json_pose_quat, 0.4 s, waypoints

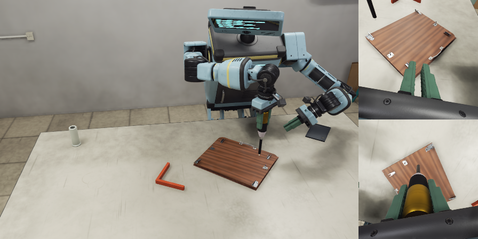R 574 -40 279, 0 1 -100, 58 -81 0, 35. L 442 123 163, 0 -82 -57, -100 6 -8, 11. Base. Camera 1671 -445 995, -85 6 -52, 8 100 -3
{"right": {"position": [0.574, -0.040, 0.279], "rotation": [0.003, -0.952, -0.307, -0.002], "gripper": 0.035}, "left": {"position": [0.442, 0.123, 0.163], "rotation": [0.312, 0.594, -0.657, 0.342], "gripper": 0.011}, "base": [0.000, 0.000, 0.000]}

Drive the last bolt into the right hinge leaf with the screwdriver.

{"right": {"position": [0.623, -0.048, 0.221], "rotation": [0.000, -0.875, -0.483, -0.003], "gripper": 0.025}, "left": {"position": [0.402, 0.218, 0.130], "rotation": [0.194, 0.606, -0.736, 0.230]}}
